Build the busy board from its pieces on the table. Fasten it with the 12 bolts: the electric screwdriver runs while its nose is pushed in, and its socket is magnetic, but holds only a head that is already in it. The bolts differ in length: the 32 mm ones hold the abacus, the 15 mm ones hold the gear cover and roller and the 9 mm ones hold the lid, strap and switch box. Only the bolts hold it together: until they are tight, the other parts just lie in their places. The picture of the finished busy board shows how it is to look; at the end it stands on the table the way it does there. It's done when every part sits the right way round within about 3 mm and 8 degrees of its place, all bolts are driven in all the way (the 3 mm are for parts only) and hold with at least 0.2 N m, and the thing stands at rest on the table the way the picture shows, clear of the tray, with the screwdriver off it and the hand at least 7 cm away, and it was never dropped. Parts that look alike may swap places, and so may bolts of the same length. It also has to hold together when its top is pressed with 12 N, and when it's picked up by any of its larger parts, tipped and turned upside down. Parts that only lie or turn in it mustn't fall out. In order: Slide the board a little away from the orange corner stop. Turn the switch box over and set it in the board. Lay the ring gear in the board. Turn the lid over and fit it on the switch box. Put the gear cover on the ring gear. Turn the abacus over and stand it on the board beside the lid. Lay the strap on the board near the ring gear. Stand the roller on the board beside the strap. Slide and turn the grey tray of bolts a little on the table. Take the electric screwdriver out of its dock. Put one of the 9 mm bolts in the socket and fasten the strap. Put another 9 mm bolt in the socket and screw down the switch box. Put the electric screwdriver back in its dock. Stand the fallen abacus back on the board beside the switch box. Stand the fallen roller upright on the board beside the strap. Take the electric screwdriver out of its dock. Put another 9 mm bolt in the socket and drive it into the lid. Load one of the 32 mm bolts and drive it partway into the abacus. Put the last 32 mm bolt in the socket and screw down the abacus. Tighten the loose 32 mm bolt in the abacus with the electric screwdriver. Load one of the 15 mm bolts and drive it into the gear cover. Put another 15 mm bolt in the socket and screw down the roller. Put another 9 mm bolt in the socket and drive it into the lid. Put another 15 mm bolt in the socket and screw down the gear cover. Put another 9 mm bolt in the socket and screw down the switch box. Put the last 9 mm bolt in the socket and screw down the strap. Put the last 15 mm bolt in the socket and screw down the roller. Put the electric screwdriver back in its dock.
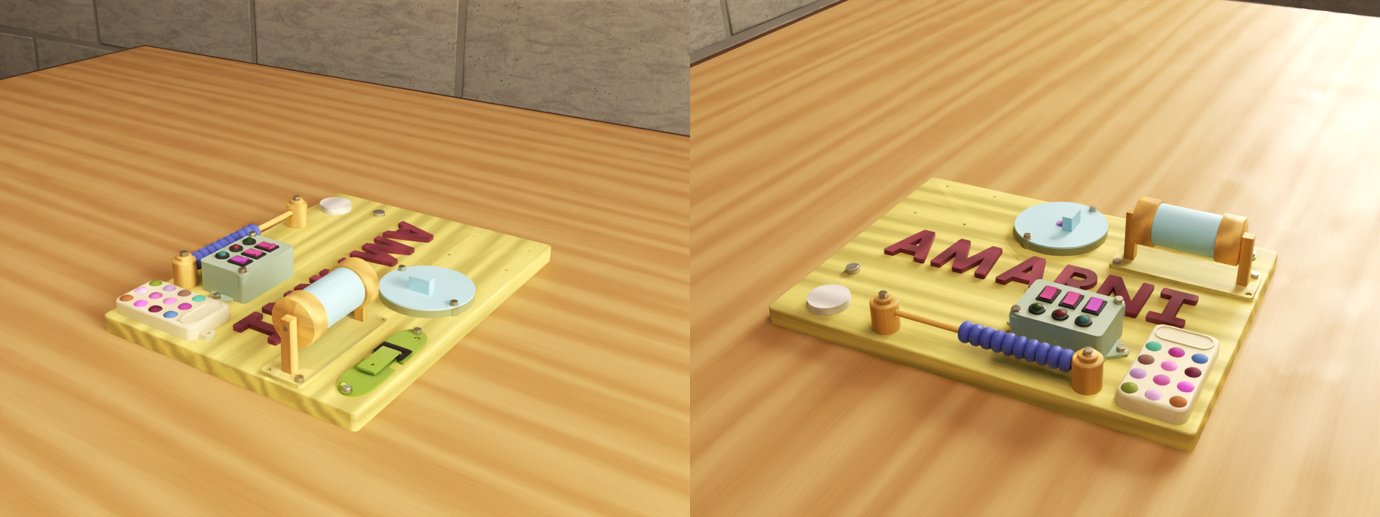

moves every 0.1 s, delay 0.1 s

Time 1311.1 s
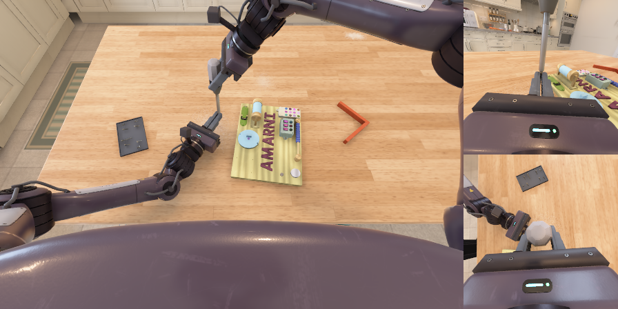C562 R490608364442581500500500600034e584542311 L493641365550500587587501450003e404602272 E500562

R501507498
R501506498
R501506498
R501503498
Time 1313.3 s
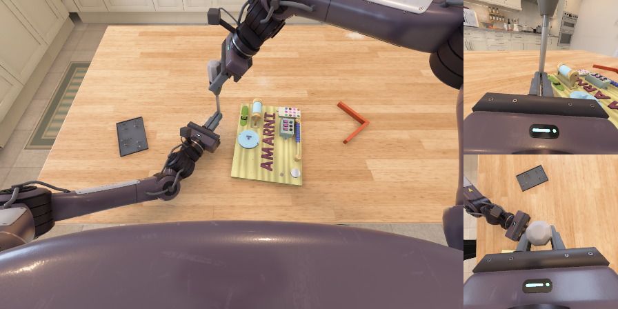C562 R490609364442581500500500600034e584542311 L493641365550501587587501450003e404602272 E500562

hold
hold
hold
hold
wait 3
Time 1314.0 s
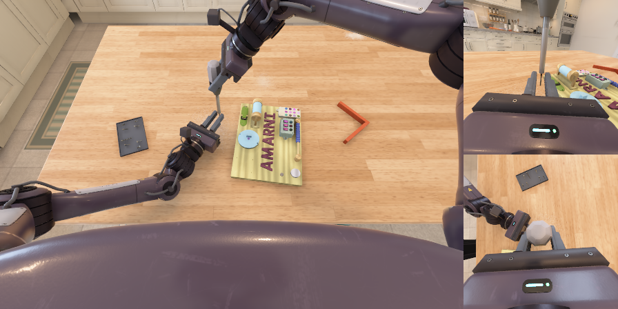C562 R490609364442581500500500600034e584542311 L493641365550500587587501450016e404602272 E500562

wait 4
R501497498
R501495498
R501491498
R500487498
R500487499
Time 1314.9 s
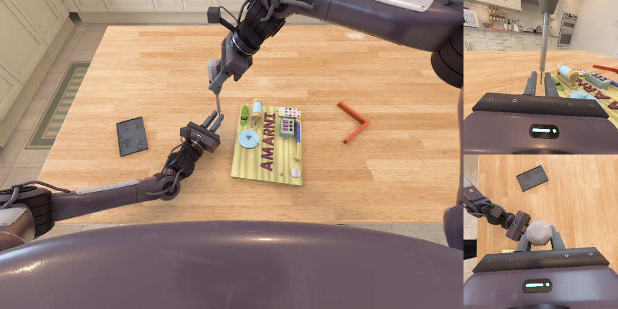C562 R490608364442581500500500600034e584541311 L493641365550500587587501450016e404602272 E500562

R501489499
R501493499
hold
hold
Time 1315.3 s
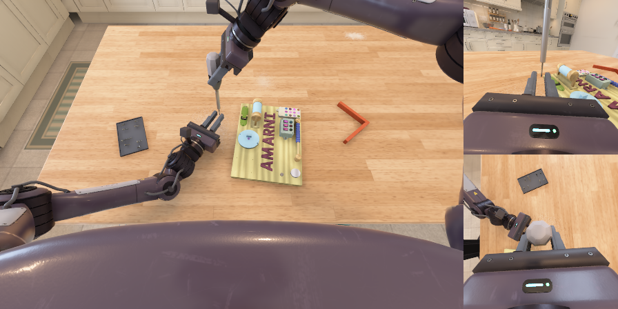C562 R490604364442581500500500600034e584540311 L493641365550500587587501450016e404602272 E500562

hold
hold
hold
hold
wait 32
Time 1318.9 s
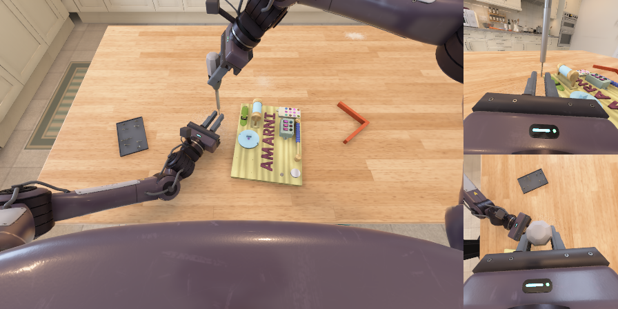C562 R490604364442581500500500600034e584540311 L493641365550500587587501450016e404602272 E500562

hold
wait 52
R501497498
R501495499
R501491499
